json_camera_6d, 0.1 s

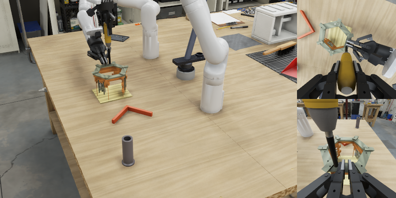R -222 -191 1647, 41 77 -50, -90 23 -38, 7. L -194 -324 1561, 1 86 52, -67 -38 64, 30. Camera 827, 0 -86 -51
{"right": {"position": [-0.222, -0.191, 1.647], "rotation": [0.183, -0.601, -0.778, -0.895, 0.226, -0.384], "gripper": 0.007}, "left": {"position": [-0.194, -0.324, 1.561], "rotation": [-0.746, 0.349, -0.567, -0.666, -0.382, 0.641], "gripper": 0.030}}

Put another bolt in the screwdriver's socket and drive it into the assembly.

{"right": {"position": [-0.221, -0.185, 1.651], "rotation": [0.185, -0.593, -0.783, -0.895, 0.226, -0.383], "gripper": 0.008}, "left": {"position": [-0.194, -0.320, 1.564], "rotation": [-0.746, 0.351, -0.566, -0.666, -0.381, 0.642], "gripper": 0.000}}
